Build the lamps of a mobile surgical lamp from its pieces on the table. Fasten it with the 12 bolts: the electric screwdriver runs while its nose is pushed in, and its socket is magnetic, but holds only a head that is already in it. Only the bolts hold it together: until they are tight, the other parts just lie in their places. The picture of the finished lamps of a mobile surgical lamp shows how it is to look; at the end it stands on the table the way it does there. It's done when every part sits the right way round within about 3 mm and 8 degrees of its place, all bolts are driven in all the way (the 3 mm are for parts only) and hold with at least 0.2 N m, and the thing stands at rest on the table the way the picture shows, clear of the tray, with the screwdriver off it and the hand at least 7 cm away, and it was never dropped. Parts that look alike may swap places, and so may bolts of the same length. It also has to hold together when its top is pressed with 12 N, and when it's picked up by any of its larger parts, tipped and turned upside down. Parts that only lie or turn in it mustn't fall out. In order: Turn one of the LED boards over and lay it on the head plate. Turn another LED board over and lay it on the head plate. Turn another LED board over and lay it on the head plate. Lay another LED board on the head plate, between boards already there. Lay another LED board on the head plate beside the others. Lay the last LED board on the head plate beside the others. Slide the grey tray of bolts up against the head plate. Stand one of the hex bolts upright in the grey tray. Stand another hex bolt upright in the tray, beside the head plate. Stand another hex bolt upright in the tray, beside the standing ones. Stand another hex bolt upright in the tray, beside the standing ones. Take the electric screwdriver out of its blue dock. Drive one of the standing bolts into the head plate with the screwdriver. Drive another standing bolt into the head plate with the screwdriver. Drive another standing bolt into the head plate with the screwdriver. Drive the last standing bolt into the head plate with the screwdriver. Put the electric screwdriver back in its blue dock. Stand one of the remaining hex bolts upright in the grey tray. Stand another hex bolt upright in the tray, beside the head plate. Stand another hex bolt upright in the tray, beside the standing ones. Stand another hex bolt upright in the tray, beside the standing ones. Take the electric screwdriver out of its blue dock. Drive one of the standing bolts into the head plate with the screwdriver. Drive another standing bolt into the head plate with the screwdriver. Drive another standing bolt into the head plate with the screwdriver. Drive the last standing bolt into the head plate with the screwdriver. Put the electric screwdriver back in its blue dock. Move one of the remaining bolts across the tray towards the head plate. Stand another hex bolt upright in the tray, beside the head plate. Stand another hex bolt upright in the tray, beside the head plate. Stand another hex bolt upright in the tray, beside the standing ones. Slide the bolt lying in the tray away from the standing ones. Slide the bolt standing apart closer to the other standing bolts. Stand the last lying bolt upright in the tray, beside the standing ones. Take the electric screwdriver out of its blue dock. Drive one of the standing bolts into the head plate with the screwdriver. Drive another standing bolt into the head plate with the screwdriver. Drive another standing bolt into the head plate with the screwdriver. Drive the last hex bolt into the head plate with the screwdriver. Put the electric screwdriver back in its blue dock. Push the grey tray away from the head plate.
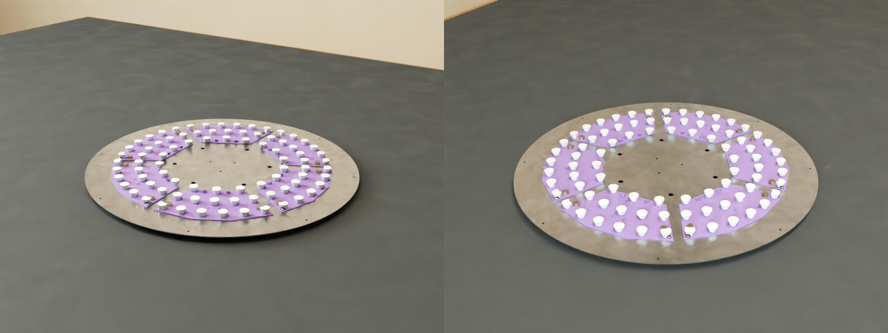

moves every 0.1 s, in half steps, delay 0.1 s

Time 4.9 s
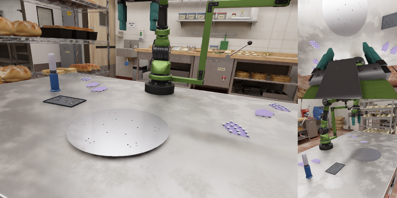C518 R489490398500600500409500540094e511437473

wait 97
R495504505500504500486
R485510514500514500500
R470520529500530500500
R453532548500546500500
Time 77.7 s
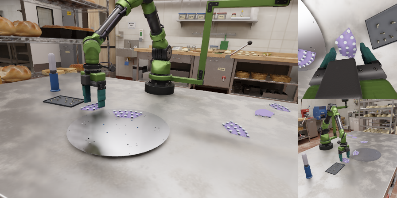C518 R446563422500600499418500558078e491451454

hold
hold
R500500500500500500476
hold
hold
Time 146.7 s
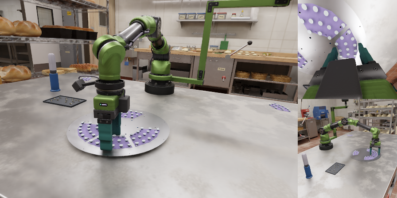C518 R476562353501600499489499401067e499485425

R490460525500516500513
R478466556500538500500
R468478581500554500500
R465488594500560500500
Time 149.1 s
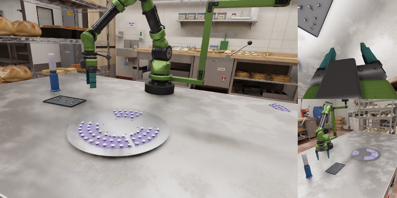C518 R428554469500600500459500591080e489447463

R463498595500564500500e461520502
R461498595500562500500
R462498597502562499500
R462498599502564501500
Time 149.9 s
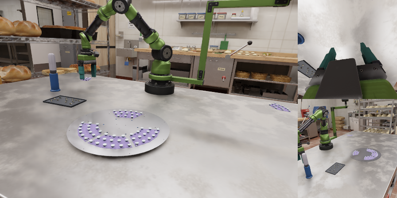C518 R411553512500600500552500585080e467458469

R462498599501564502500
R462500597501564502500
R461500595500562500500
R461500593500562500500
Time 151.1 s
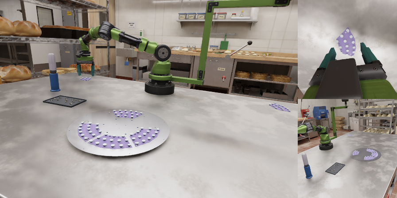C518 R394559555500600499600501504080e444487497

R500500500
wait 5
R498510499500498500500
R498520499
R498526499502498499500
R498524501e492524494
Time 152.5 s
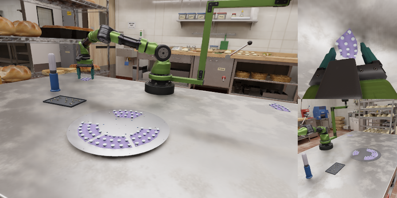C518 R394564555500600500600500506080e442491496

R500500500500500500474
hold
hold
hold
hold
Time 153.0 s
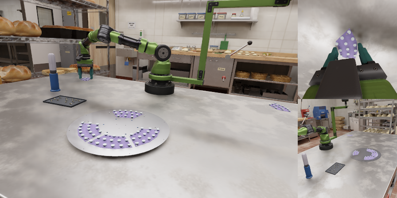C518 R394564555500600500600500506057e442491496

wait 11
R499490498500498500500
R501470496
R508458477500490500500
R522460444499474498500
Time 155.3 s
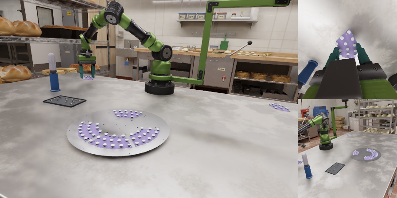C518 R409555517499600500580500560056e460469465

R541500400499456498500
R541500398499456498500
R541500398500456500500
R541500398500456500500
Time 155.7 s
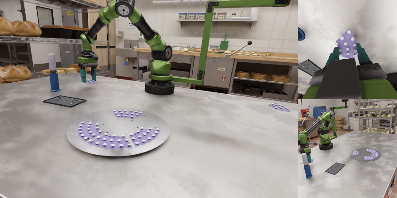C518 R418556494499600500556500583056e475462454

R543500397499456498500e566482470
R545502397499456498500
R545500397500458500500
R540496396500456500500
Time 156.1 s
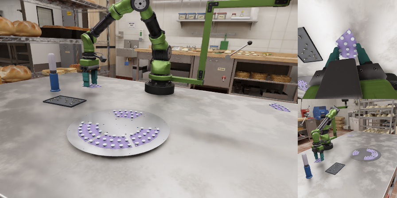C518 R429556469499600500522500598056e493456446

R538494395499456498500
R538498395499456498500
R538500395500458500500e546502486
R539498398500458500500
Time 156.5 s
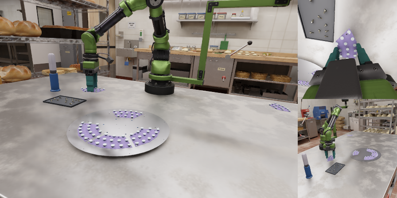C518 R436555449499600500493500600056e502455445

R540498402498456501500
R542498402498456501500
R543498399500456500500
R541500398499456498500e524518481
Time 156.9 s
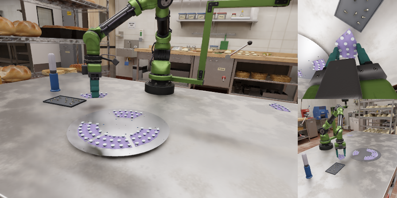C518 R446555424499600500457500590056e511456442

R541500398499456498500
R541498398498456501500
R538502403498460501500
R533510416500466500500
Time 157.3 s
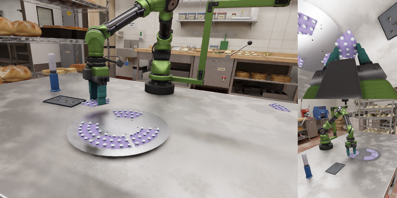C518 R454554404499600499432500574056e514459438

R525520439500474500500
R512530466498486501500
R503528487
hold
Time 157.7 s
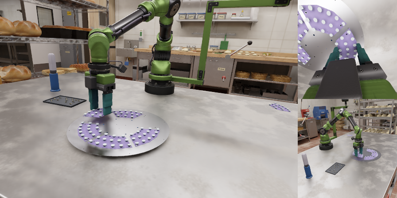C518 R460559391499600499419500559056e514465433

hold
hold
hold
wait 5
R498508501502498499500
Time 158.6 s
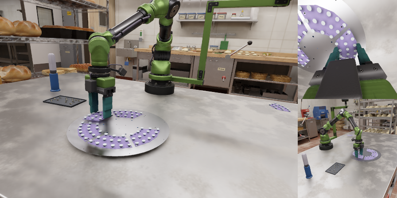C518 R460560391499600499419500559056e514465433

R496516501
R496512501
hold
R501504502499500498497
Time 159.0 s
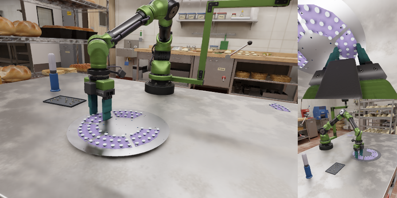C518 R459562391499600499419500558056e513466432

hold
R501504502
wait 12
R501502502
R501500504500502500500
hold
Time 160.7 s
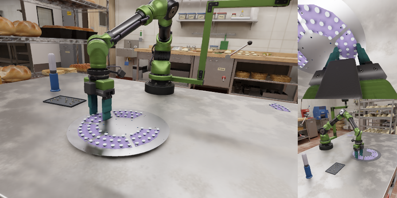C518 R459562391500600499419500558056e513466433

hold
R500500500
hold
R502502499
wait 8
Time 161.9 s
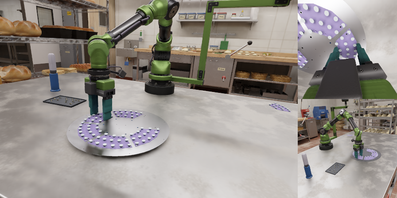C518 R459562391500600499419500559056e513466433

hold
hold
hold
hold
hold
hold
hold
hold
hold
hold
hold
hold
hold
hold
hold
hold
hold
hold
hold
hold
hold
hold
hold
hold
hold
hold
hold
hold
hold
hold
hold
hold
hold
hold
hold
hold
hold
hold
hold
hold
hold
hold
hold
hold
hold
hold
hold
hold
hold
hold
hold
hold
hold
R498502501
hold
hold
hold
hold
hold
hold
R500500500
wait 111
R500500500500500500511
hold
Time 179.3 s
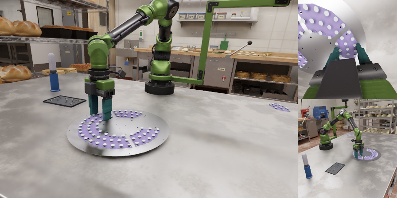C518 R459562391500600499419500559056e513466433

hold
hold
R500498500
R502484501
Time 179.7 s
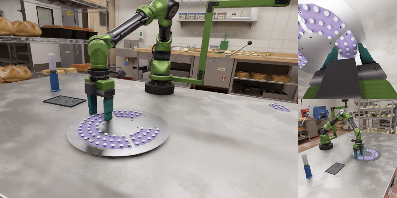C518 R459562391500600499419500559067e513466433

R511466503500500500460
R544464511499496498460e535468524
R580472520497494497460
R599484523497492495500
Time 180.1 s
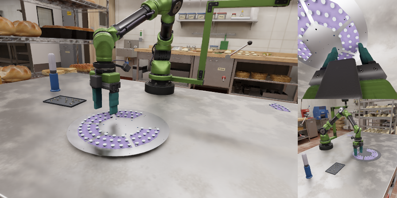C518 R469555393501600498418502557060e520459438

R608494525498492494460
R609500527498492494460
R605500530498492494469
R605500528498492492500e542472547
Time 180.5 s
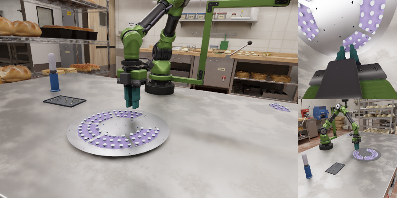C518 R492555399505600496415506552004e530451449

R608500525496492493500
R606500523497492495500e515470550
R606498525498492494500e493468552
R607496527498492492500e486470547
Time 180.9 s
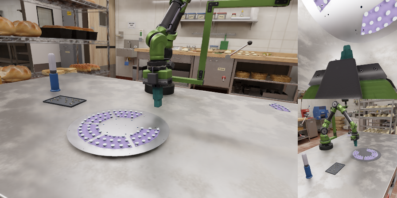C518 R512555404509599494413511547000e535446457

R607496527498490492500e486476541
R606496525498490494500e486482533
R606498525498492494500e490486525
R607500527498492492500e494492518
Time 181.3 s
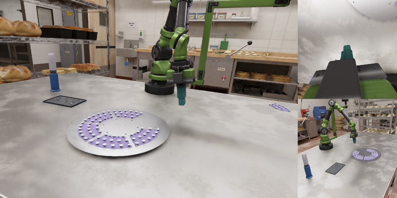C518 R539554410514599493410516540000e532440467

R607500527498492492500e497494511
R607498527498492494500e500498506
R607498529498492494500e505500503
R609498529498492492500
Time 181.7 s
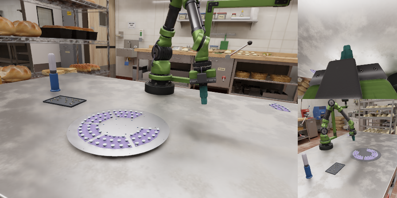C518 R559554416518598493408520535000e532439469

R609500527498492492500e516506491
R609502527498492492500e514510482
R606504525498492492500e517514479
R607502527498492492500e523516479
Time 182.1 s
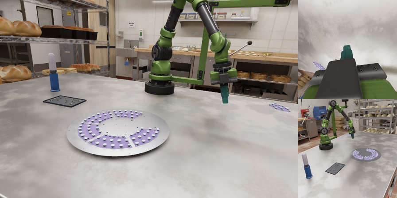C518 R586554422525597492408526528000e536442466

R608498531498492492500e526516481
R606496532498492492500e528518480
R601496531500492494500e531522477
R603498530500492494500e535526476
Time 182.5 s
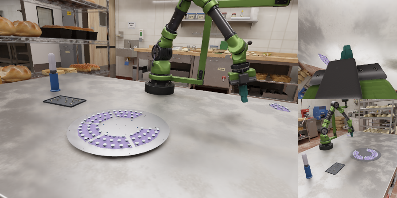C518 R606554428529595493407530523000e541445463

R607498527498492492500e539532475
R607498529498492492500e541536475
R607496527498492492500e543540474
R607498527498492492500e547548473
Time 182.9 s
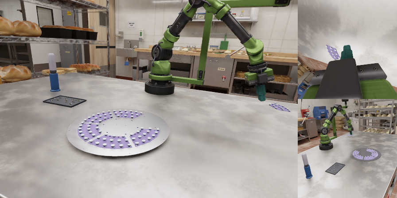C518 R629553435534594494408534517000e550451458

R606502525500492492500e549554472
R606502525500492494500e550564470
R605500528498492494500e548578464
R598506525498492492500e543590461
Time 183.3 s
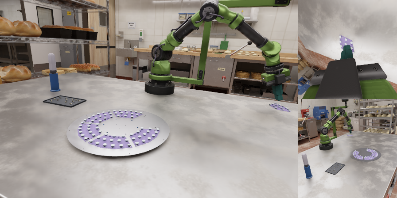C518 R653553441538592496408538511000e560464452

R584516521500494494500e540602462
R553526511501496496500e528584472
R521532503
R506524500e504522493
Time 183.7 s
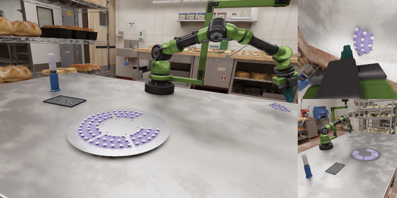C518 R668558444541591498409541508000e569483445

hold
hold
hold
hold
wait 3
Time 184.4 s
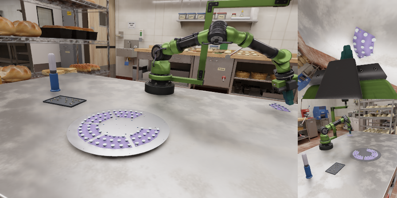C518 R668560445542591498409542507000e569486444

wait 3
R500504500
R502512501498500499500e503514495
R505520503
R502518501e502518493
R496510501
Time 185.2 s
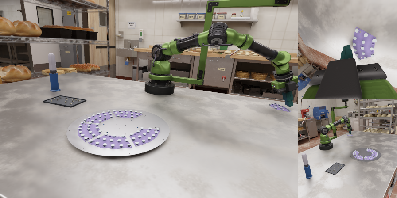C518 R668562445542591497410542507000e570488443

R488506501501500502500e491506490
R482502501499500504500
R473502501500500508500
R465500501501500510500
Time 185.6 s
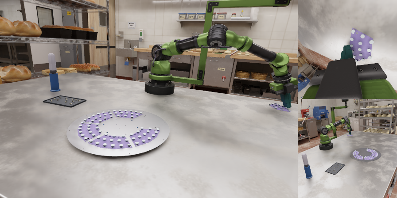C518 R666564445541591497409541507000e568489441

R461502502501500512500e483490490
R459504503501500512500
R464502504501500510500
R466502503501500510500
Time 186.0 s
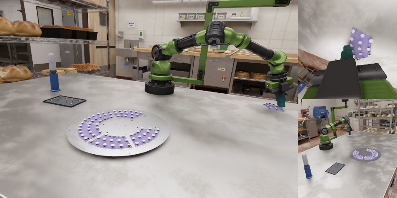C518 R659563445534594497406534507000e565486440

R475504500
R487500499501500502500
R494498502
R501494502
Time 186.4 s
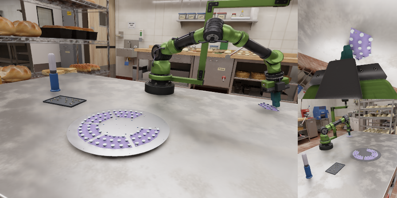C518 R653564446529596497405529507000e563484439

R502486501
R496480501502500506540
R473478501502500524540
R457482503502500539540e522498521
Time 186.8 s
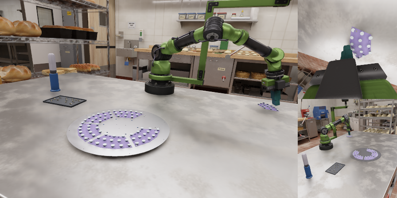C518 R653561446527596498404527507000e563483440

R455490504502500539540e523510515
R464498504502500531540
R482500503502500516540
R494500502501500504532e502506499
